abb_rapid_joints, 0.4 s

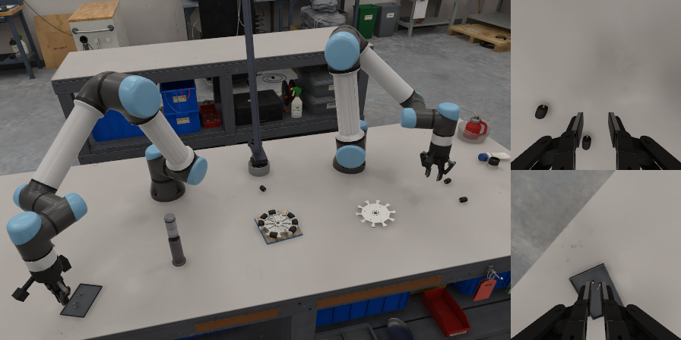R joints -41 26 99 126 90 4, 607 -718 76, 0 0 -100, -71 -71 -1, 13. L joints -63 -10 140 133 90 -122, 331 660 93, 2 4 -100, -85 -52 -4, 36. Camera 1388 -263 958, -82 14 -56, 20 98 -4
T_ROB_R: MoveAbsJ [-41.1,26.4,99.3,125.7,89.8,4.1], vmax, fine, tool0;
T_ROB_R: g_MoveTo 13.4;
T_ROB_L: MoveAbsJ [-63.2,-10.1,140.4,132.8,90.3,-122.0], vmax, fine, tool0;
T_ROB_L: g_MoveTo 36.3;

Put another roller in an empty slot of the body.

T_ROB_L: MoveAbsJ [-72.9,-1.1,133.1,132.5,90.1,-137.0], vmax, fine, tool0;
